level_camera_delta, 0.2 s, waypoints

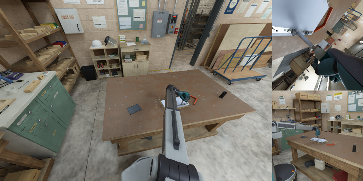R 540 702 609, 41 10 -91, 88 22 42, 0, tips 36 66 102, 19 32 73, 5 28 74, -8 26 68, -20 27 68. Base. Camera 872, 0 67 74, 100 0 0

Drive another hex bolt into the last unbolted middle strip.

R500505498501500500500t498503499i501498495m500500500r500500493l502500485
